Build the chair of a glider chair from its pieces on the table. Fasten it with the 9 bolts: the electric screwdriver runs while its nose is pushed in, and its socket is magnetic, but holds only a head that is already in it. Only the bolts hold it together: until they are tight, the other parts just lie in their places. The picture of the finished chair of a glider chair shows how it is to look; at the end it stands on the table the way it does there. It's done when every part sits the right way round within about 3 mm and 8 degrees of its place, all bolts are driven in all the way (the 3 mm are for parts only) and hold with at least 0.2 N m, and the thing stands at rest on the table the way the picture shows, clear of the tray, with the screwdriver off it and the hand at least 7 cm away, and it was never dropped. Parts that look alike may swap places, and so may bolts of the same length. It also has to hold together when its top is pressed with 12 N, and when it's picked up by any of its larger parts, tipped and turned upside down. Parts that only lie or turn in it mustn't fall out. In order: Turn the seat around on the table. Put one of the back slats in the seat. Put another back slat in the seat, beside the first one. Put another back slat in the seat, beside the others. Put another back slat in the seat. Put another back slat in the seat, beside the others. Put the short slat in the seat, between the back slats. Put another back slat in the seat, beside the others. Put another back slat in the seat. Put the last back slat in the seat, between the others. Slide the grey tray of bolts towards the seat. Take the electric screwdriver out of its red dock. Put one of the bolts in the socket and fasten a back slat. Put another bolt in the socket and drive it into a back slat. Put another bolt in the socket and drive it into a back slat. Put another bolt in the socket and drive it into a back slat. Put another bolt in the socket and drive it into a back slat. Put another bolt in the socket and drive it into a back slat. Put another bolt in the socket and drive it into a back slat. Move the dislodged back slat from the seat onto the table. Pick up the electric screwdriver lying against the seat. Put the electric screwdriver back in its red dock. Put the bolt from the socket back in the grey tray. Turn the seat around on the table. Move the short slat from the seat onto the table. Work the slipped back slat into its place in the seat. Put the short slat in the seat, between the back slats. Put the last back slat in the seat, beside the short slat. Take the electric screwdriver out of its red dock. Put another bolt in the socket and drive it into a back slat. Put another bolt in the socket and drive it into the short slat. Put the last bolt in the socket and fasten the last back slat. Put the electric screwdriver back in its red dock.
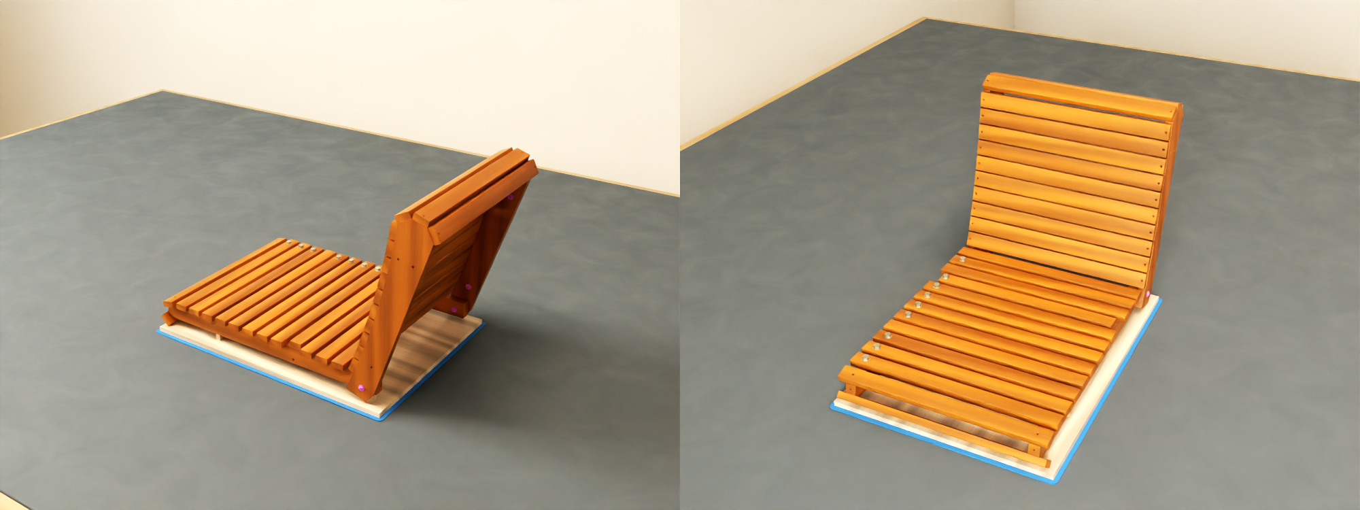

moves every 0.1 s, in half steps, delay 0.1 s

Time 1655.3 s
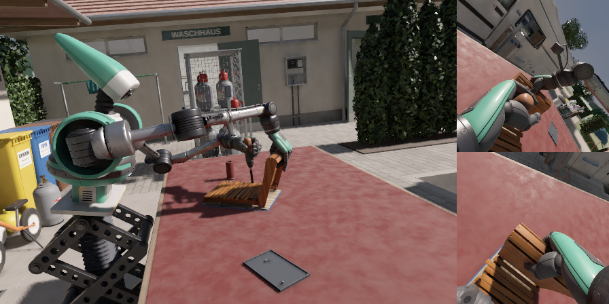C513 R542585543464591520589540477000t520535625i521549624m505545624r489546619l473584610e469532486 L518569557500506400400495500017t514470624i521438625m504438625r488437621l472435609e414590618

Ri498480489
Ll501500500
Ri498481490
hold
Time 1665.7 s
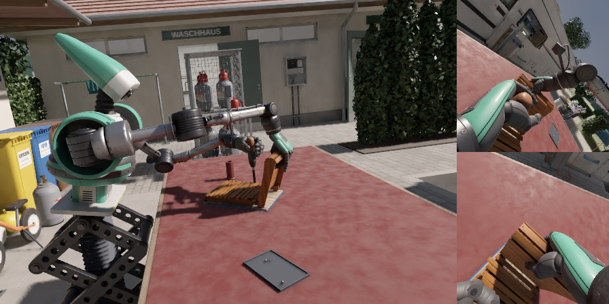C513 R542586543464591521588541476000t518537624i520551624m503547625r489546619l473584610e469532486 L521568555501507400400493499019t514472625i521438625m504438625r488437621l473435609e416590617

hold
hold
hold
hold
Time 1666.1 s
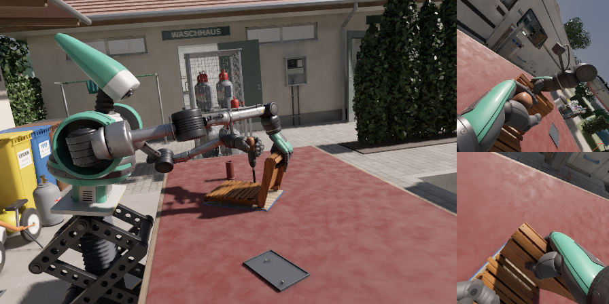C513 R542586542464591521588541476000t518537624i520551624m503547625r489546619l473584610e469532486 L521568555501507400400493499019t514472625i521438625m504438625r488437621l473435609e416590617

hold
hold
L501498491
L502498489
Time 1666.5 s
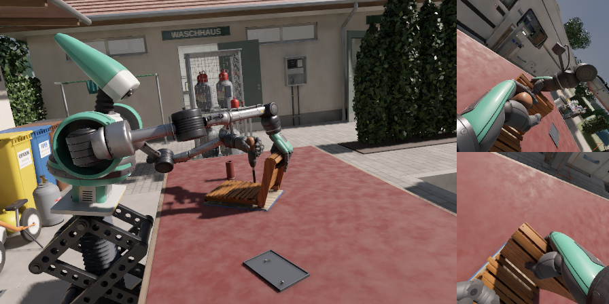C513 R542586542464591521588541476000t518537624i520551624m503547625r489546619l473584610e469532486 L521568555501507400400493499019t514472625i521438625m504438625r488437621l473435609e416590617

L505498489
L506498487503504502500
L506498487
hold
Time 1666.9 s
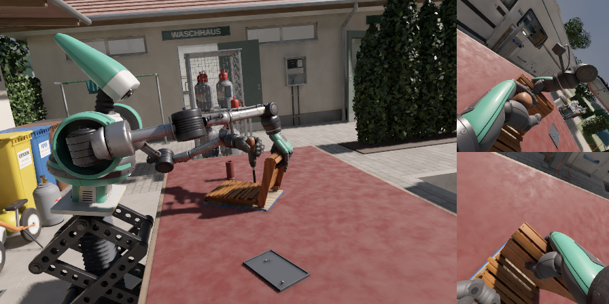C513 R542586542464591521588541476000t518537624i520551624m503547625r489546619l473584610e469532486 L522568555501507400400493499019t514472625i521438625m504438625r488437621l473435609e417589617

Rm502490494
hold
L501498491501506503500
hold
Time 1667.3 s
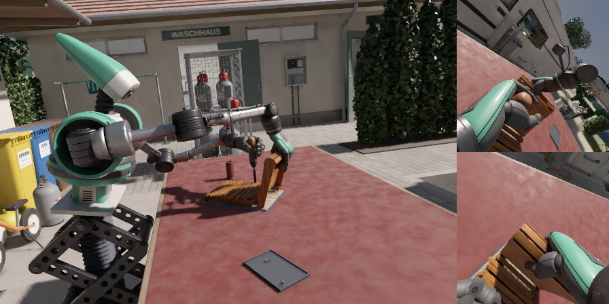C513 R542586542463591521588541476000t519537624i520551624m503546624r488546619l473584610e469532486 L522568555501507400400493498020t514472625i521438625m504438625r488437621l473435609e417589617

L500498488
hold
hold
hold
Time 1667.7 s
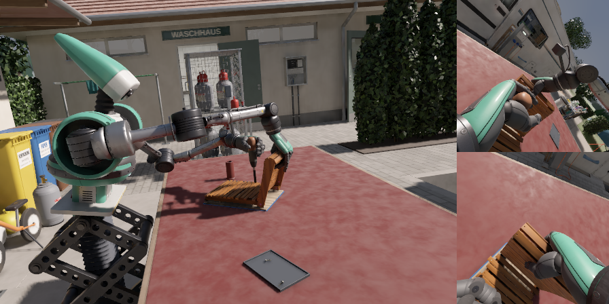C513 R542586542464591521588541476000t518538624i520552624m503546624r488546619l473584610e469532486 L522568555501507400400493498020t514472625i521438625m504438625r488437621l473435609e417589617

hold
hold
hold
hold
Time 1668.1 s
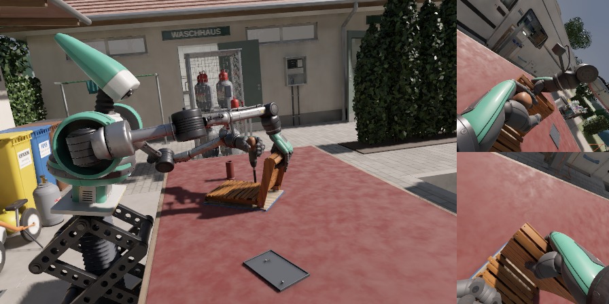C513 R542586542464591521588541476000t518538624i520552624m503546625r488546619l473584610e469532486 L522568555501507400400493498020t514472625i521438625m504438625r488437621l473435609e417589617

hold
hold
hold
hold
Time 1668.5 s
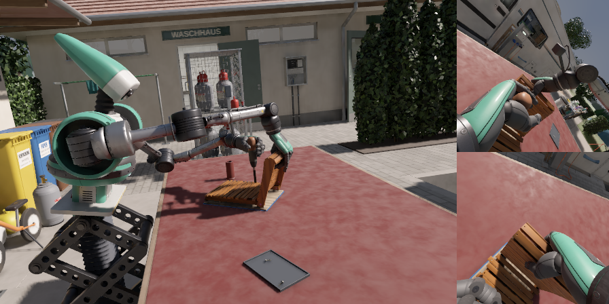C513 R542586542463591521588541476000t518538624i520552624m503546625r488546619l473584610e469532486 L522568555501507400400493499020t514472625i521438625m504438625r488437621l473434609e417589617

hold
L503500488
L504500486
L505500484502506504500
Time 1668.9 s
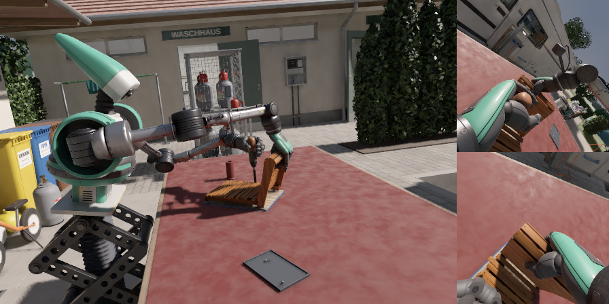C513 R542586542463591521588541476000t518538624i520552624m503546625r488546619l473584610e469532486 L522568555501507400400493499020t514472625i521438625m504438625r488437621l473435609e417589617

L505500484
hold
hold
hold
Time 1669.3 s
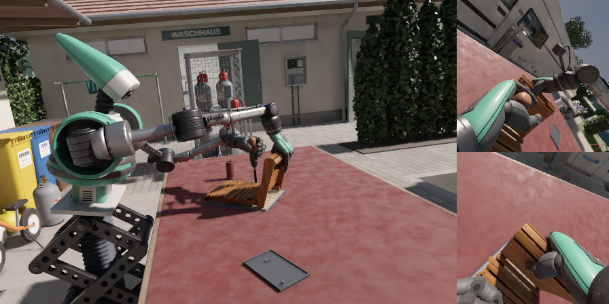C513 R542586542463591521588541476000t518538624i520552624m503546625r488546619l473584610e469532486 L523568555501508400400493498020t514473625i521438625m504438625r488437621l473435609e418589617

hold
hold
hold
hold
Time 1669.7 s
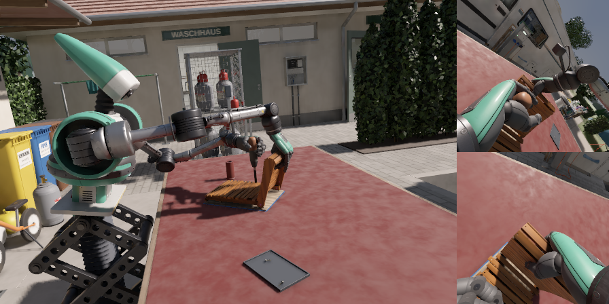C513 R542586542463591521588541476000t518538624i520552624m503547625r488546619l473584610e469532486 L523568555501508400400493498020t514473625i521438625m504438625r488437621l473435609e418589617

hold
Rt504543474m502489493
hold
hold
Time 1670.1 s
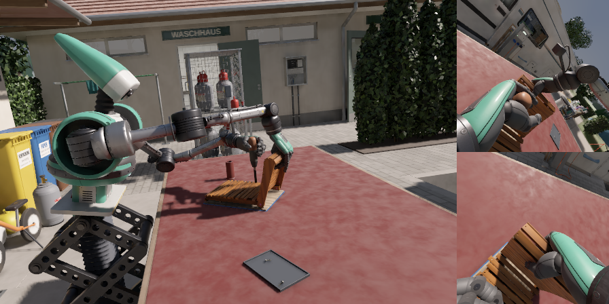C513 R542586542463591521588541476000t518538624i520552625m503547625r488546619l473584610e469532486 L523568555501508400400493498020t514473625i521438625m504438625r488437621l473435609e418589617

hold
Ll500501500
Ri499477488
L502500487
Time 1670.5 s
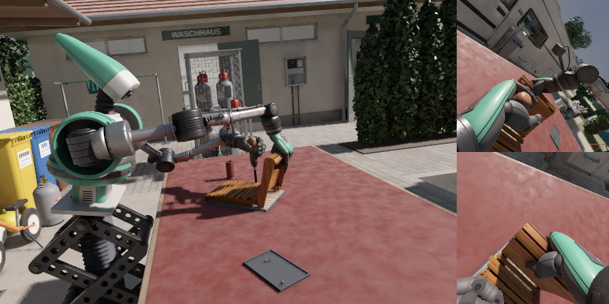C513 R542586542463591521588541476000t518539624i520553625m505546625r489546619l473584610e469532486 L523568554501508400400493498020t514473625i521438625m504438625r488437621l473434609e418589617

L504500486501506506500
L505500484
L507500483
L507500483502506504500
